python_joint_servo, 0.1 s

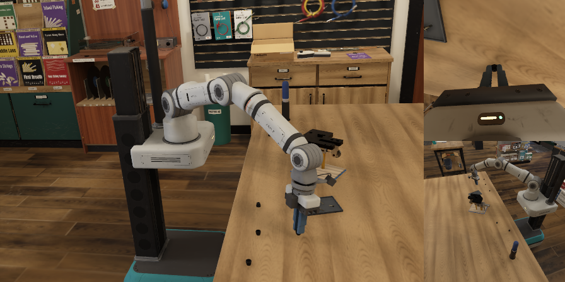R joints 46 67 50 -7 65 105, 545 -541 35, -9 -6 -99, 53 -85 1, 11. Torso joints 455. Base. Camera 529 -1617 758, -19 91 -38, 98 18 -7
arm.servo_j([0.806, 1.164, 0.870, -0.123, 1.131, 1.831])
arm.gripper.move(0.011)
torso.move(0.455)
base.move(0.000, 0.000, 0.000)

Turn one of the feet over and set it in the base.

arm.servo_j([0.897, 1.131, 0.947, 0.186, 1.051, 1.596])
arm.gripper.move(0.000)
